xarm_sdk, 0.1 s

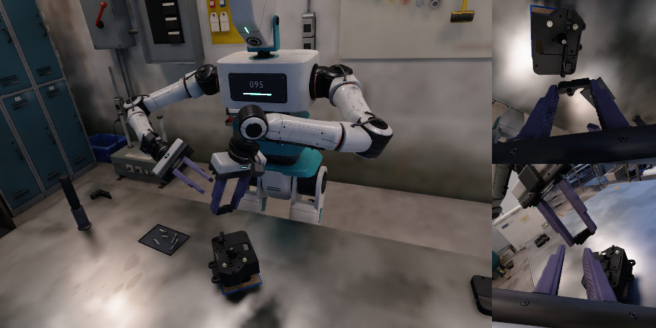R 459 -47 236, 30 92 -24, 72 -39 -58, 29. L 507 42 214, 4 -37 -93, 81 -53 25, 51. Base. Camera 1071 412 703, -78 -40 -48, -41 91 -9
right.set_servo_cartesian([459.0, -47.3, 235.5, -112.6, -51.2, -0.1])
right.set_gripper_position(192)
left.set_servo_cartesian([507.2, 41.9, 213.6, 165.1, 16.5, 52.7])
left.set_gripper_position(338)
base.move(0.0, 0.0, 0.0)

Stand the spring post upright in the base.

right.set_servo_cartesian([454.6, -53.9, 236.1, -129.5, -61.7, 18.1])
left.set_servo_cartesian([526.5, 62.4, 176.9, 170.5, 14.7, 48.2])
left.set_gripper_position(301)
